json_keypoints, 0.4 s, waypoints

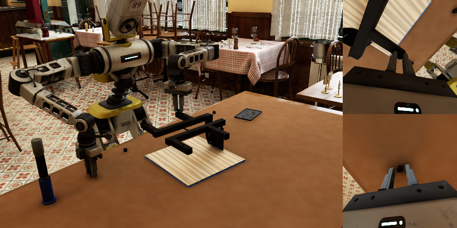R 337 -400 19, 0 -1 -100, 100 3 0, 30. L 397 23 175, 0 1 -100, -96 -28 0, 16. Base. Camera 1385 -926 690, -69 63 -37, 69 73 -4
{"right": {"points": [337.2, -398.8, 139.4, 312.3, -400.2, 19.4, 362.1, -398.9, 19.4]}, "left": {"points": [397.4, 22.1, 294.9, 380.0, 17.8, 174.9, 414.3, 28.0, 174.9]}, "base": [0.0, 0.0, 0.000]}

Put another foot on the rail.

{"left": {"points": [396.7, 22.1, 292.6, 386.8, 19.7, 172.6, 406.3, 25.5, 172.6]}, "base": [-0.1, -0.1, 0.000]}
